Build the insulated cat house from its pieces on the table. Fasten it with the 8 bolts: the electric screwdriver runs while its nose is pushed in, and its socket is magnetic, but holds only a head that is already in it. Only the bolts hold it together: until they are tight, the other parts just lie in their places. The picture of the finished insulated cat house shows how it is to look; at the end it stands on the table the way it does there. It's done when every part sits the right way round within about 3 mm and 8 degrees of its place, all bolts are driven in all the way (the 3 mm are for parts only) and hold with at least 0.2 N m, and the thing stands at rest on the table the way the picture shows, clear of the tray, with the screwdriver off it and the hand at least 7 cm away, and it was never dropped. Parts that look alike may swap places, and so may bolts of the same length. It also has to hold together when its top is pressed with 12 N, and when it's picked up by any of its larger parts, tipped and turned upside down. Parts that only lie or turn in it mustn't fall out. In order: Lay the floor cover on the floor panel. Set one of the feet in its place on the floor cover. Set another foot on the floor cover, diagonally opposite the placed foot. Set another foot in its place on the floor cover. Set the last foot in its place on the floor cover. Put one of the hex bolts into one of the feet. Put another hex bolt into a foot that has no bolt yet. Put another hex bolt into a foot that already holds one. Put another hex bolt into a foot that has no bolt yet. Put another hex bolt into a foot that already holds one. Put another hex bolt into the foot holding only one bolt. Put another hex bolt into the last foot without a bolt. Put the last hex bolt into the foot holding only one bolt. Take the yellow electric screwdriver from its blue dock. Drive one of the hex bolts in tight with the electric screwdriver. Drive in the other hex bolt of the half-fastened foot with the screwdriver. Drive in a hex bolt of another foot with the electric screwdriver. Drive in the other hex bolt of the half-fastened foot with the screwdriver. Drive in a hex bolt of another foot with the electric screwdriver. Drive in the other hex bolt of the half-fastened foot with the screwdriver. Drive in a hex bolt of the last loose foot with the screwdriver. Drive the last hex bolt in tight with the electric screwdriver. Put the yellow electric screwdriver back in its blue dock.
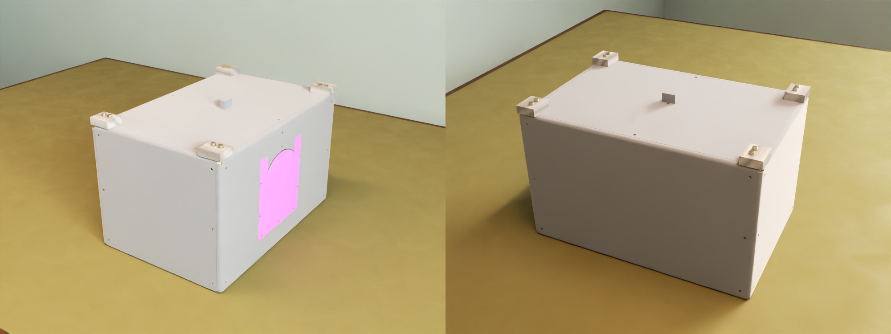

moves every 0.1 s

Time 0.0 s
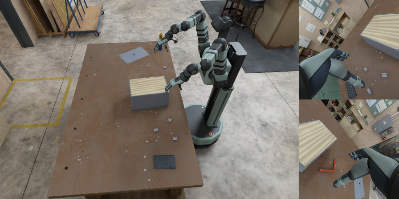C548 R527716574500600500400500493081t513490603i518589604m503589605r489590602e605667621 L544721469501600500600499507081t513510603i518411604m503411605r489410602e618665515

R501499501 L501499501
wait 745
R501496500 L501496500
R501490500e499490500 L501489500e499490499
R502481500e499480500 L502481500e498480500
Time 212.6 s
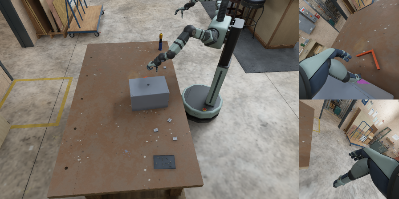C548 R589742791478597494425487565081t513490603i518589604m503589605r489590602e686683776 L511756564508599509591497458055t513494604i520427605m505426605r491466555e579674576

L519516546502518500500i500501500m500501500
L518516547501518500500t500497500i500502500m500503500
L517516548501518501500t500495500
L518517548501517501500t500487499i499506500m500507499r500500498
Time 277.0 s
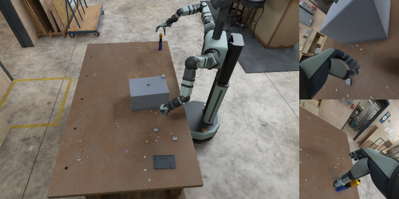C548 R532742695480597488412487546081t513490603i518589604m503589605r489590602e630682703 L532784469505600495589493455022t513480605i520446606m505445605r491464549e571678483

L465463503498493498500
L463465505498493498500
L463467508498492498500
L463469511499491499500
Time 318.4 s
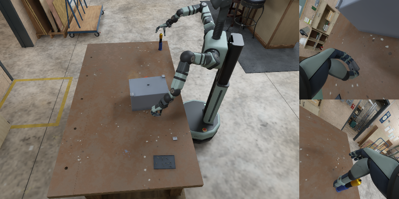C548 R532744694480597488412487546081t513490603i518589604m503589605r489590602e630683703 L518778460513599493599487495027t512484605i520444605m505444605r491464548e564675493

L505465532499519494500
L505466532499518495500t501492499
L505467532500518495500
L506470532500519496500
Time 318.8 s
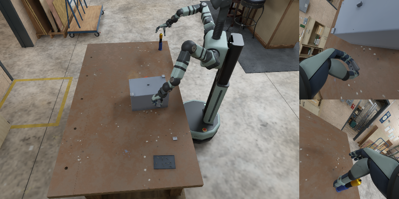C548 R532744694480597488412487546081t513490603i518589604m503589605r489590602e630683703 L520762475518597486591479466027t512484605i520444605m505444605r491464548e566664505

L506473531500519497500
L508475530501519497500
L510476529501519497500
L511479528501519498500
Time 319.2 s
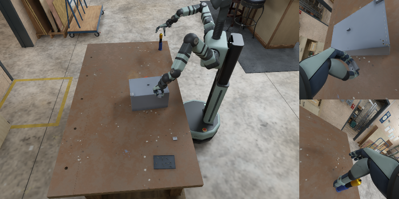C548 R532744694480597488412487546081t513490603i518589604m503589605r489590602e630683703 L523752488517597482578476442027t512484605i520444605m505444605r491464548e570656513

L511482527502519499500i500503500
L511485525503519499500
L512487523503519499500
L514490522504518500500i499504499
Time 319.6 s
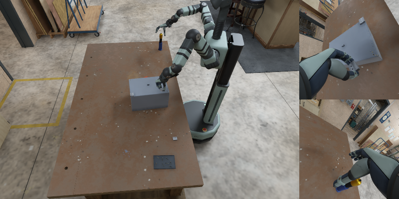C548 R532744694480597488412487546081t513490603i518589604m503589605r489590602e630683703 L528746498513597481558477422027t513484605i520444606m505444605r491464548e573652518

L515493521505518501500
L516496518506518502500
L516500515506518502500
L516505511507518503500
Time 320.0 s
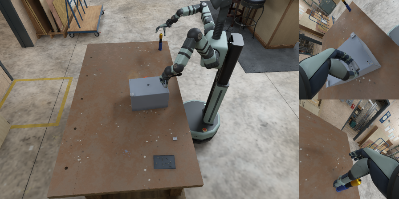C548 R532744695480597488412487546081t513490603i518589604m503589605r489590602e630683703 L534745506505599486537485408027t513484605i520444606m505444605r491464548e575651518

L516510509508517503500
L515513506508515503500
L514515504507513502500
L509513501505509502500
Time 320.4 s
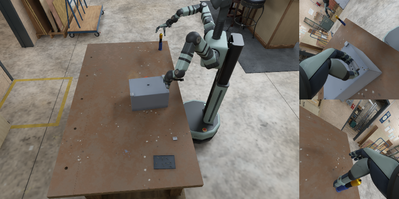C548 R532744694480597488412487546081t513490603i518589604m503589605r489590602e630683703 L539751509500600497517497401027t513484605i520444606m505444605r491464548e573654513

L505510500504506502500
L502506499
hold
hold
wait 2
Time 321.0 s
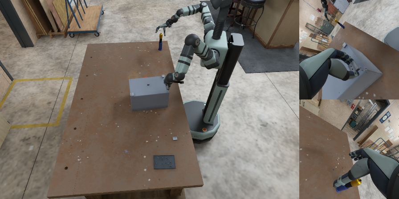C548 R532744694480597488412487546081t513490603i518589604m503589605r489590602e630683703 L539753509498600499513499401027t513484605i520444606m505444605r491464548e571656510

hold
hold
hold
hold
hold
Lt500492499
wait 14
Li500503499
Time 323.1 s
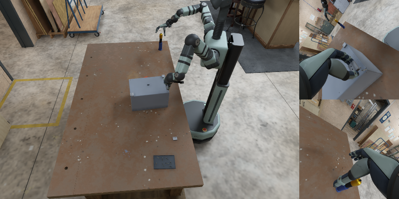C548 R532744694480597488412487546081t513490603i518589604m503589605r489590602e630683703 L539753509498600499514499401027t512484605i520444606m505444605r491464548e571656510

hold
hold
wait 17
L501500500
L501502500
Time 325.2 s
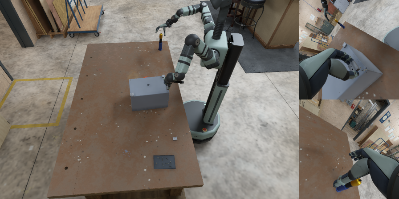C548 R532744694480597488412487546081t513490603i518589604m503589605r489590602e630683703 L539753509498600499514499401027t512484605i520444606m505444605r491464548e571656510

L501504500
L502508500501501499500
L502512499
L501514499501500499500
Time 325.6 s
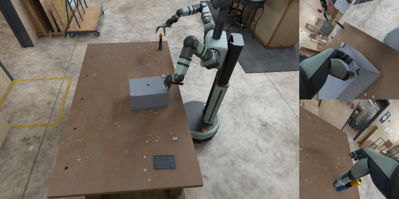C548 R532744694480597488412487546081t513490603i518589604m503589605r489590602e630683703 L540757509499600500513500401027t512484605i520444606m505444605r491464548e569658509

L501513500
L501510500
L501508500
L501504499
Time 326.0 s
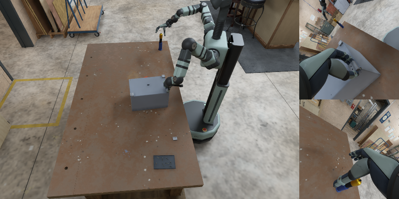C548 R532744694480597488412487546081t513490603i518589604m503589605r489590602e630683703 L540762509500600500513500401027t512484605i520444606m505444605r491464548e567661508

L502502499
hold
hold
L501499500
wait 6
Lt501492498
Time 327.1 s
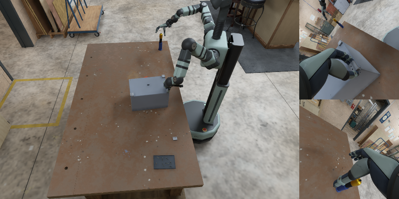C548 R532744694480597488412487546081t513490603i518589604m503589605r489590602e630683703 L540762509500600500513500401027t512484605i520444606m505444605r491464548e567662508

hold
hold
Lt501492499
hold
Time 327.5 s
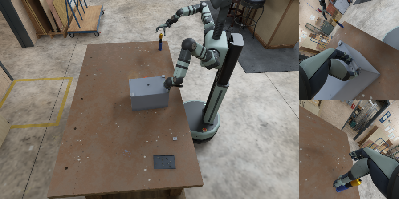C548 R532744694480597488412487546081t513490603i518589604m503589605r489590602e630683703 L540762509500600500513500401027t513483604i520444606m505444605r491464548e567662508

hold
hold
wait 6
L502500501
hold
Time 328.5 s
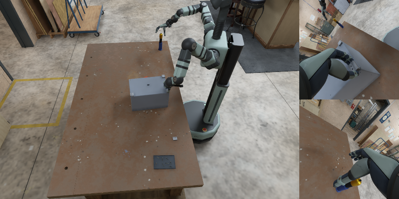C548 R532744694480597488412487546081t513490603i518589604m503589605r489590602e630683703 L540762509500600500513500401027t513483605i520444606m505444605r491464548e567662508

hold
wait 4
Lt500492498
hold
Lt500492499
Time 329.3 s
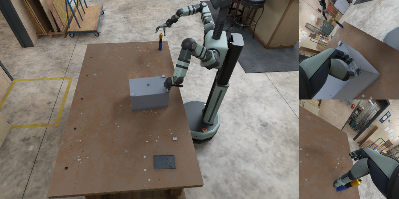C548 R532744694480597488412487546081t513490603i518589604m503589605r489590602e630683703 L540762509500600500513500401027t513483604i520444606m505444605r491464548e567662508

hold
hold
hold
R501500500
R501501500 L501501499
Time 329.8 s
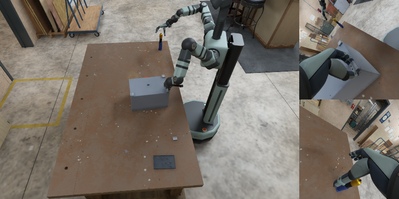C548 R532744694480597488412487546081t513490603i518589604m503589605r489590602e630683703 L540762509500600500513500401027t512483605i520444606m505444605r491464548e567662508

R501502500 L501502499
hold
L501500500
hold
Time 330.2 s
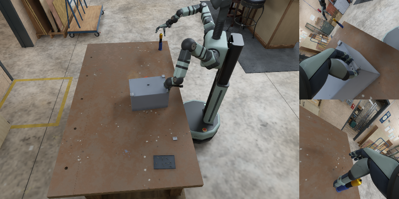C548 R532744695480597488412487546081t513490603i518589604m503589605r489590602e630683703 L540763509500600500513500401025t512482604i520444605m505445605r491464548e566662508

Lt501494499i500504499m500503499
hold
Lm500503499
hold
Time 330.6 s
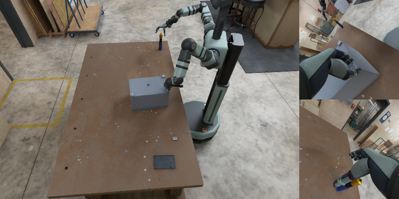C548 R532744695480597488412487546081t513490603i518589604m503589605r489590602e630683703 L540762509500600500513500401021t513480604i520446605m505446605r491464548e566662508

Lt500494499
hold
Lm500503499
Li499504499
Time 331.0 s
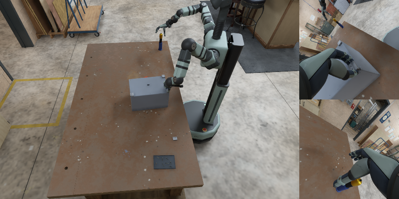C548 R532744695480597488412487546081t513490603i518589604m503589605r489590602e630683703 L540762509500600501513501401022t513480604i520446605m506446605r491464548e566662508

hold
hold
hold
Lm499504499
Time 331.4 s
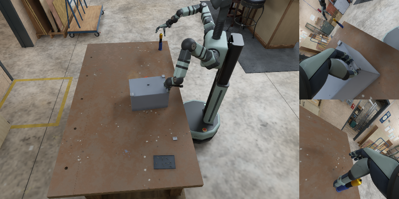C548 R532744695480597488412487546081t513490603i518589604m503589605r489590602e630683703 L540763509500600500513500401022t513481604i520447605m506446605r491464548e566662508

Lr500500501
Lt500496499i500501500m500501500r500501502
Lt500501500i500493501m500494501r500501504
Lt500506500i500488500m500488500r500502506
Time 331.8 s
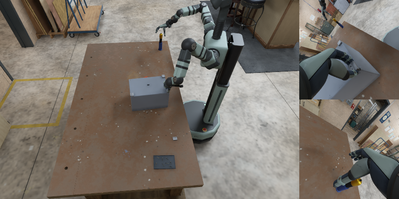C548 R532744695480597488412487546081t513490603i518589604m503589605r489590602e630683703 L540762509500600500513500401023t513481604i520445605m505446605r491465550e566662508

Lt500508500i500488500m500488500r500501506
hold
Lt500503500
hold
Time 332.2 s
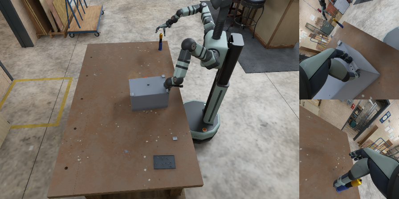C548 R532744695480597488412487546081t513490603i518589604m503589605r489590602e630683703 L540763509500600500513500401041t513488604i520434605m505434605r491466556e566662508

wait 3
L501498500
L501495500
L501490500
L501486500
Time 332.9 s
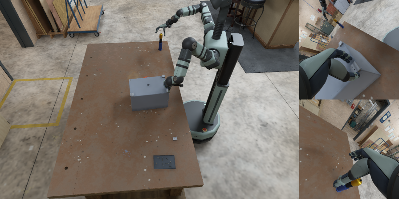C548 R532744695480597488412487546081t513490603i518589604m503589605r489590602e630683703 L540760509500600500513500401042t513488604i520434605m505434605r491466556e567661508

L501481500
L501477499
L501479499
L501485499
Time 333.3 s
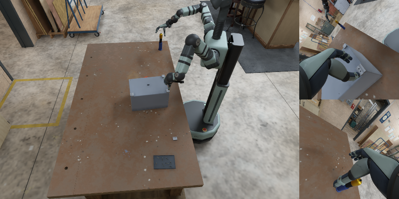C548 R532744695480597488412487546081t513490603i518589604m503589605r489590602e630683703 L540752509500600500513500401042t513488604i520434605m505434605r491466556e572656510

R501499499 L501492499
hold
hold
hold
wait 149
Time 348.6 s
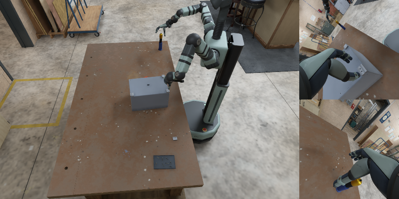C548 R532744694480597488412487546081t513490603i518589604m503589605r489590602e630683703 L540750509500600500513500401042t513488604i520434605m505434605r491466556e573655510

L502498498500499500500
L502496496500497500500
L503495490498493500500t500502500i500497500m500497500
L503496484497489500500
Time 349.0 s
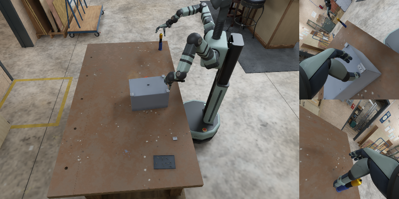C548 R532744694480597488412487546081t513490603i518589604m503589605r489590602e630683703 L541749506500600499520498402044t513489604i520432605m505432605r491466556e574654509

L503500477497485501500t500502500
L502505471496482501500
L503512468496482500500
L504517468497482500500
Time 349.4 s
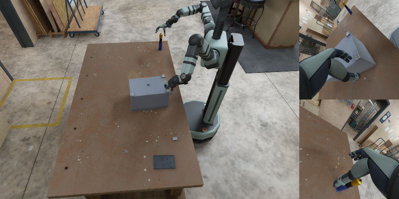C548 R532744694480597488412487546081t513490603i518589604m503589605r489590602e630683703 L541751496500600494540494409047t513490604i520431605m505431605r491466556e576654506

L505521465498481501500
L506522462498480501500
L506523461498480501500
L505523462498481500500
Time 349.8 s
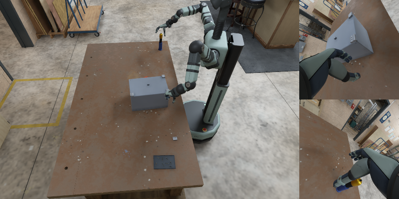C548 R532744694480597488412487546081t513490603i518589604m503589605r489590602e630683703 L543762479502600492567493426047t513490604i520431605m505431605r491466556e576659496

L505523462499481501500
L505522462499481501500
L506522460500480501500
L507521459500480501500
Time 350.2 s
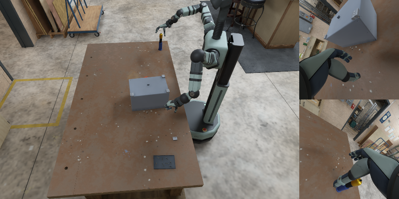C548 R532744694480597488412487546081t513490603i518589604m503589605r489590602e630683703 L545770465503600492583493445047t513490604i520431605m505431605r491466556e578667485

L508522459500481502500
L508522460501481502500
L509523461501480502500
L509522463501481502500
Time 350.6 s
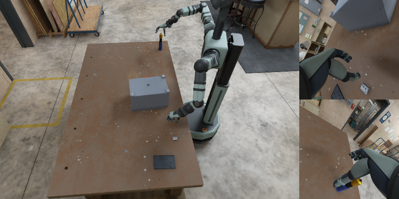C548 R532744694480597488412487546081t513490603i518589604m503589605r489590602e630683703 L548780448503600494595495470047t513490604i520431605m505431605r491466556e583677474

L509522464502481502500
L509523464502481502500
L508524467502482502500
L506524473502485503500
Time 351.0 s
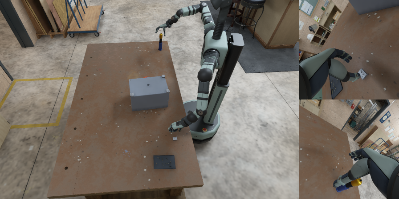C548 R532744694480597488412487546081t513490603i518589604m503589605r489590602e629683703 L551791431502600499600498500047t513490604i520431605m505431605r491466556e589688466

L504520482501489502500
L503515488500492501500
L502508494500495501500
hold
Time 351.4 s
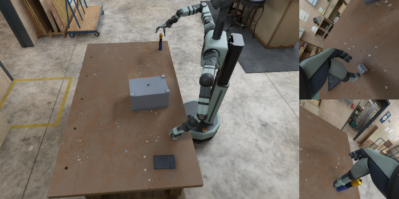C548 R532744694480597488412487546081t513490603i518589604m503589605r489590602e629683703 L552797427500600500600500510047t513490604i520431605m505431605r491466556e593695462

hold
hold
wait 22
L501502500
L501506500
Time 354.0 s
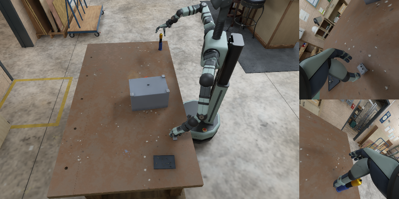C548 R532744694480597488412487546081t513490603i518589604m503589605r489590602e629683703 L552797427500600500600500510047t513490604i520431605m505431605r491466556e593695462

L501512500
L500516500500500499500
L500519500
L501519501
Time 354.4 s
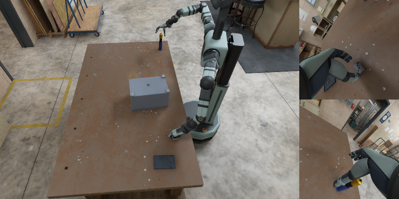C548 R532744694480597488412487546081t513490603i518589604m503589605r489590602e629683703 L552803427500600500600499509047t513490604i520431605m505431605r491466556e595701461

L501515502
L501510501
L500506501
L501504502
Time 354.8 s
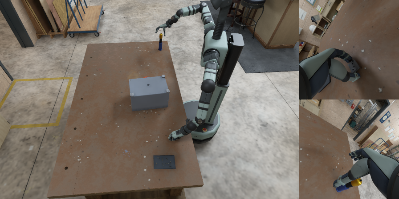C548 R532744694480597488412487546081t513490603i518589604m503589605r489590602e629683703 L552809427501600500600499510046t513490604i520431605m505431605r491466556e597705460

hold
hold
L501501501
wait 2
Lm501498501
Lt500498500i501501500m500500501
Lt500494500i500505500m500504500
Lm500505500
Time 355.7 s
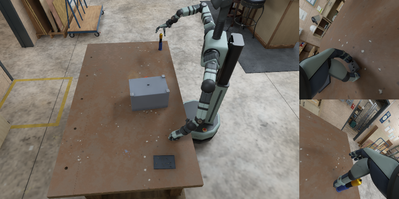C548 R532744694480597488412487546081t513490603i518589604m503589605r489590602e629683703 L551809427500600500600500510045t513490604i520431605m505432605r491466556e597705460

Li500505500
Lt500496500i500505500m500505500
Lt500496500m500505500
Lt500496500i500505500m500505500
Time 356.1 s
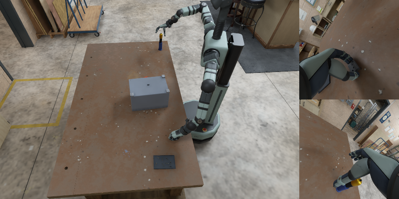C548 R532744694480597488412487546081t513490603i518589604m503589605r489590602e629683703 L551809427500600500600500509036t512486605i520437605m505438605r491466556e597705460

Lt500495500i500505500m500505500
Li500505500m500505500
Lt500495500i500505500m500505500
Lt500499500i500505500m500499500
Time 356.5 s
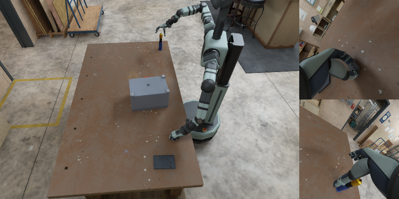C548 R532744694480597488412487546081t513490603i518589604m503589605r489590602e629683703 L551809428500600500600500509029t512484605i520442605m505443605r491466556e597705460

Li500505500m500499500
Lt500496499i500501499m500501499
Lt501491498i499503499m500504499r500500499
Lt501487497i499505498m500506498r500500497
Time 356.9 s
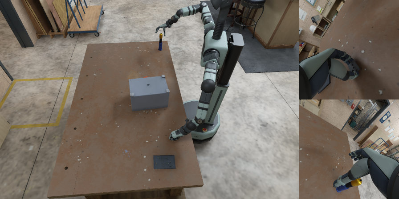C548 R532744694480597488412487546081t513490603i518589604m503589605r489590602e629683703 L551809427500600500600500509029t512484605i520443605m505443605r491466556e597705460

Lt501486497m500506498
Li499506499
Lt501488498m500506498r500500498
Lr500500498
